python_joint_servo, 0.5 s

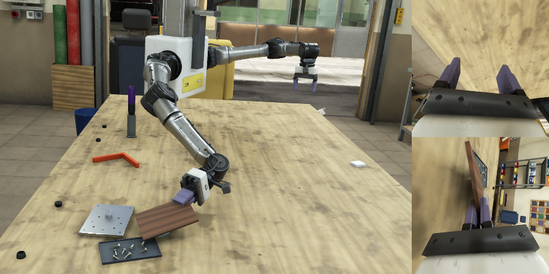R joints 81 61 -119 52 37 -78 29, 473 -805 69, -19 -92 -33, -6 -33 94, 6. L joints 101 42 -92 94 98 -95 142, 560 224 251, 1 0 -100, -100 0 -1, 74. Torso joints 237. Base. Camera 998 -1805 633, -40 87 -31, 90 43 6
right.servo_j([1.405, 1.063, -2.074, 0.907, 0.641, -1.357, 0.510])
right.gripper.move(0.006)
left.servo_j([1.761, 0.730, -1.598, 1.636, 1.706, -1.657, 2.481])
left.gripper.move(0.074)
torso.move(0.237)
base.move(0.000, 0.000, 0.000)

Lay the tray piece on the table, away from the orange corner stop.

right.servo_j([1.500, 1.124, -2.052, 0.993, 0.601, -1.415, 0.442])
right.gripper.move(0.000)
left.servo_j([1.762, 0.730, -1.598, 1.634, 1.707, -1.658, 2.479])
